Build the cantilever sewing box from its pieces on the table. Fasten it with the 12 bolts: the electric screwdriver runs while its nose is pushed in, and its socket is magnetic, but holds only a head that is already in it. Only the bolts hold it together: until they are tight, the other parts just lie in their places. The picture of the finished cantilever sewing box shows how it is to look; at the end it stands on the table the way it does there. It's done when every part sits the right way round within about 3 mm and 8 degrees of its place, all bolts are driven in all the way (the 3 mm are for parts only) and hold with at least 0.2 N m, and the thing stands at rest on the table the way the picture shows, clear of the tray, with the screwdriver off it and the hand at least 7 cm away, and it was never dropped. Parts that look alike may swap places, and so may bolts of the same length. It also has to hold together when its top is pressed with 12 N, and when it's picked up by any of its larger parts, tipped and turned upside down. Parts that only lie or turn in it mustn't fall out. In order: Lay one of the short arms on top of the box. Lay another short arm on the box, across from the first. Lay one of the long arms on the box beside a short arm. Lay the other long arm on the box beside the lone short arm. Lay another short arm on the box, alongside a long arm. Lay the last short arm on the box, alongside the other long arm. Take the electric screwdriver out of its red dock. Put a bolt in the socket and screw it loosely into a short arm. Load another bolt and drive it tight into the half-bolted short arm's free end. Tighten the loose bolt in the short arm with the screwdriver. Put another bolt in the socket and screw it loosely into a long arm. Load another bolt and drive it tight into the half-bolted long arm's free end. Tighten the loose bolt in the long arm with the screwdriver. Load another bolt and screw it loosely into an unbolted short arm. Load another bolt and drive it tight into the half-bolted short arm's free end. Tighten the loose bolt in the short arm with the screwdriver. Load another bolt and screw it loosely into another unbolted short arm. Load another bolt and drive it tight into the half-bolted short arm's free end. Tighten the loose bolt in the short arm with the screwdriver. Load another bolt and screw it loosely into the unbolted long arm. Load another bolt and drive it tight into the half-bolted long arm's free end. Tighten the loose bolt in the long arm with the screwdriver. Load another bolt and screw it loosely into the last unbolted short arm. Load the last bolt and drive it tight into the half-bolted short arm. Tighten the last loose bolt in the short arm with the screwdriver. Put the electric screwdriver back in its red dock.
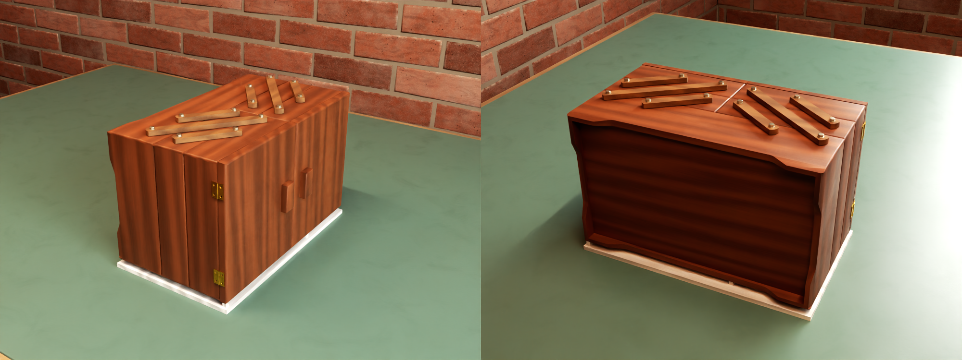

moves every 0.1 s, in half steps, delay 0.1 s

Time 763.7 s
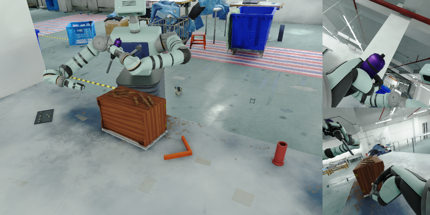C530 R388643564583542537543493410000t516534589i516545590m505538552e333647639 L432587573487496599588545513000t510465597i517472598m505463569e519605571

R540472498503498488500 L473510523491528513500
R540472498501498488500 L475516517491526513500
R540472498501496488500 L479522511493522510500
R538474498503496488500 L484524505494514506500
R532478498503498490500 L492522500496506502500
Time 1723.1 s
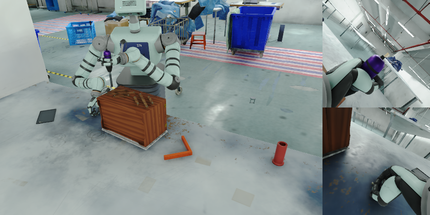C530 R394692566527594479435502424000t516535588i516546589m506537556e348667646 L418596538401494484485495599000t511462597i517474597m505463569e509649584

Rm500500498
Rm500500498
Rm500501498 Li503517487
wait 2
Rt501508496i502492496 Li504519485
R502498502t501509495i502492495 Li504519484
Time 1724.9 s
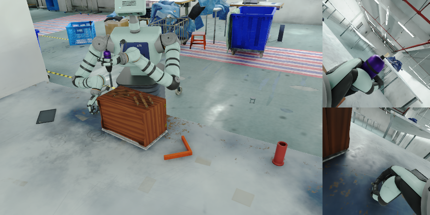C530 R394690566527594479435502424000t515535589i516546591m506538553e348667646 L418596538401494484485495599000t511462596i517473598m505463569e509649584

Li504519484
hold
hold
Li504518485
Li504517486
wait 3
Li503517487
hold
hold
Li504519485
Li504519484
hold
hold
Rt503510494 Li504518485
Li504517486
hold
Ri502491494
hold
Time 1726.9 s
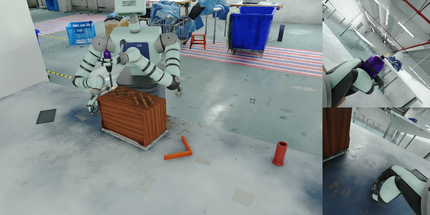C530 R394690566527594479435502424000t515535590i516545591m506538553e348667646 L418596538401494484485495599000t511462597i517474597m505463569e509649584

Li503517487
hold
hold
Li504519485
Li504519484
hold
hold
Li504518485
Li504517486
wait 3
Li503517487
hold
hold
R502496502 Li504519485
R504494500 Li504519484
R506490500498500498500
R506482496494498496500
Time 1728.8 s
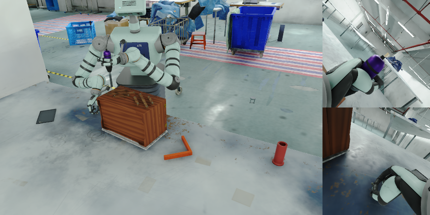C530 R395689566528594479435502424000t516535589i516546591m506538553e349667646 L418596538401494484485495599000t511462597i517473597m505463569e509649584

R508476494492498494500 Li504518485
R510474491490498493500 Li504517486
R512474491490498493500
R512474491490498493500
R512472491490498493500e495494490
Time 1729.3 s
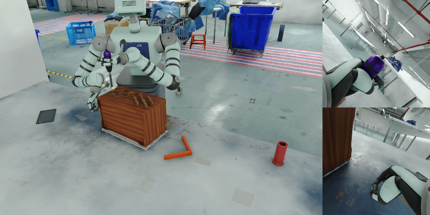C530 R398683562534589471437500423000t516535589i516545591m506538553e348666645 L418596538401494484485495599000t511462597i517474597m505463569e509649584

R512472491490498493500 Li503517487
R512472491490498493500
R512472491490498493500
R514472491490498493500 Li504519485
R514472491490498493500 Li504519484
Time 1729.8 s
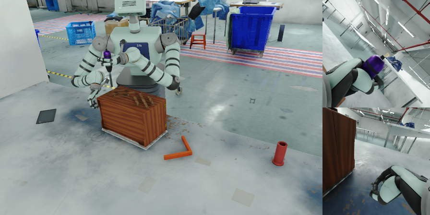C530 R401676559541584464438497422000t516535589i516545591m506538553e348666643 L417596538401494484485495599000t511462596i517473598m505463569e509649584

R512472491490498493500
R509472489490498493500
R509472489490498493500e497494490 Li504518485
R512472491490498493500 Li504517486
R512472491490498493500
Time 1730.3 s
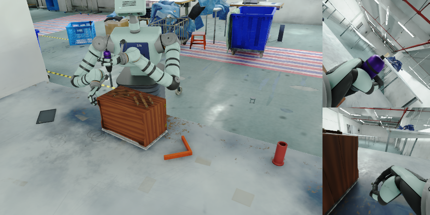C530 R404669556548577457439494421000t516535589i516545591m506538553e348665641 L417596538401494484485495599000t511462597i517474597m505463569e509649584

R512472491488498493500
R512472491488498493500
R512472491490498493500 Li503517487
R512472491490498493500e501496490
R512472491490498493500
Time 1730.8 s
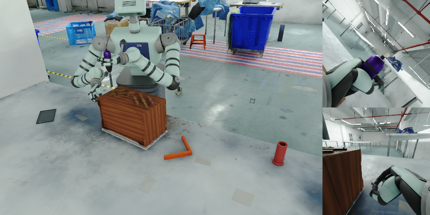C530 R407661552554568450440490421000t516535589i516545591m506538553e349665640 L418596538401494484485495599000t511462596i517473598m505463569e509649584

R512472491490498493500 Li504519485
R512472491490498493500 Li504519484
R512472491490498493500
R511472489490498493500
R513472489490498493500 Li504518485
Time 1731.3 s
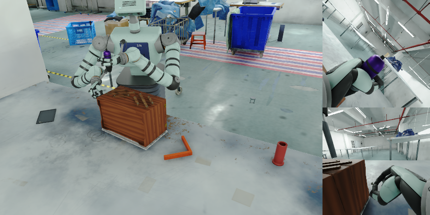C530 R410654549559559445440487421000t516535590i516545591m506538553e350665638 L418596538401494484485495599000t511462597i517474597m505463569e509649584

R514472491490498493500e503496488 Li504517486
R512474491490498493500
R512474491490498493500 L504490498502500502500
R512474491490498493500 L508484492506498506500
R512474491490498493500 L513476481513498509500i503517487
